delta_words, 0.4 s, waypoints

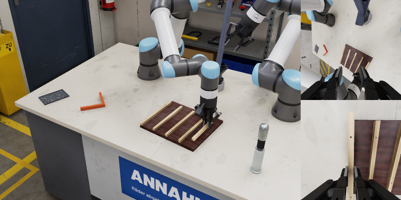R 243 941 1285, 2 100 0, -79 1 61, 12. L 368 640 1485, -48 86 15, 82 50 -26, 42. Camera 1026, -1 54 84, 100 2 0

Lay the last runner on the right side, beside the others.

R right 3 down 31 near 1 tipleft 1 close 11 L left 1 tipaway 0
